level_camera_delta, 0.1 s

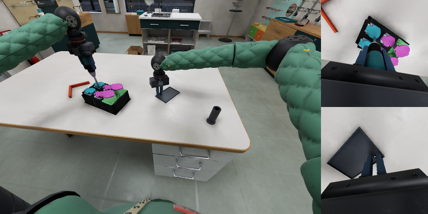R -6 496 604, 0 100 0, -95 0 -32, 11. L -382 308 600, -1 100 0, 99 1 -12, 36. Base. Camera 521, 0 72 70, 100 0 0

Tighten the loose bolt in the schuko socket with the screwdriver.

R500500500 L500505500500500500494 B500500500
